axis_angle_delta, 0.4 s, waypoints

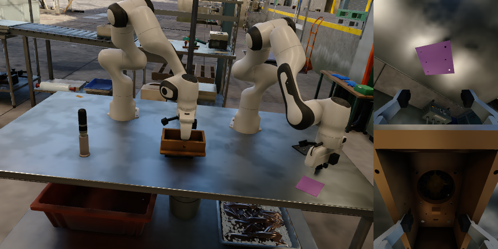R 419 17 852, -7 -1 -100, -99 -9 7, 71. L 616 571 867, 0 0 -100, -64 77 0, 80. Camera 1668 50 1460, -91 -2 -40, -6 99 9

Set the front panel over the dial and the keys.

right position: -0.4 -0.1 -0.3; rotation: 0.11 -0.99 0.03 3.7; gripper: 7.3
left position: 0.0 0.0 0.0
